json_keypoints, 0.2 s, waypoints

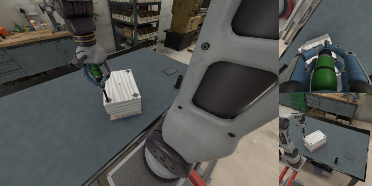R 648 53 311, -1 1 -100, 70 71 -1, 7, tips 20 -11 145, 18 12 146, -18 9 145, -18 -10 145. Base. Camera 292 138 569, 53 -45 -72, -65 -76 0
{"arm": {"points": [649.9, 52.7, 430.6, 638.7, 43.7, 310.7, 657.7, 63.1, 310.5], "thumb": [20.1, -11.0, 144.8], "index": [18.4, 12.2, 145.5], "middle": [-18.4, 9.1, 145.2], "ring": [-18.4, -9.8, 145.2]}, "base": [0.0, 0.0, 0.000]}

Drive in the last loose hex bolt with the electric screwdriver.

{"arm": {"points": [649.4, 53.0, 430.7, 640.6, 46.6, 310.8, 654.6, 60.9, 310.7], "thumb": [17.3, 15.2, 129.7], "index": [20.4, -27.8, 117.5], "middle": [-16.4, -27.9, 118.2], "ring": [-16.4, 29.2, 117.2]}}
